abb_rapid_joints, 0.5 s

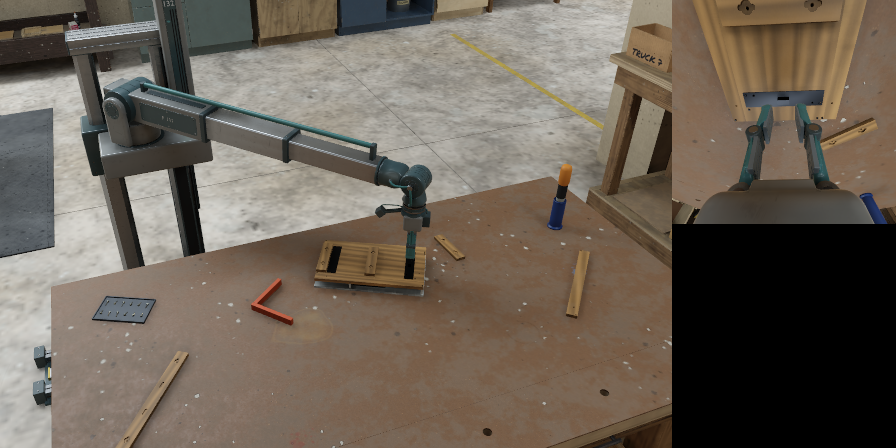R joints -43 87 261 259 0 -88 -19, 767 660 90, 0 -2 -100, -88 48 -1, 29. Torso joints 640. Base. Camera 2114 -33 1209, -78 27 -56, 34 94 -2
MoveAbsJ [-42.8,86.9,261.0,258.8,-0.4,-87.9,-18.8], vmax, fine, tool0;
g_MoveTo 28.9;
Set_torso [640.4];
Set_base [0.0,0.0,0.0];

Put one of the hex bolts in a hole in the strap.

MoveAbsJ [-41.9,86.8,249.9,247.7,-0.5,-87.8,-22.5], vmax, fine, tool0;
g_MoveTo 12.7;
Set_base [0.0,0.3,0.0];
